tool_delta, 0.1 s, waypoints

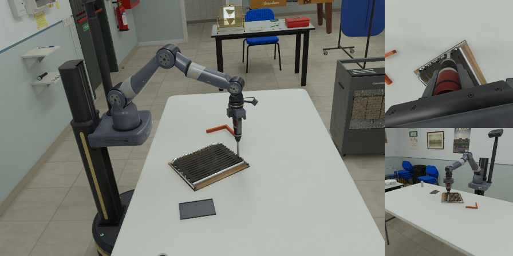R 136 807 1428, -1 100 0, 26 0 -97, 37. Base. Camera 986, -5 48 88, 100 10 0

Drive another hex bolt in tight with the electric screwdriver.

R500500503500500500463 B500500500
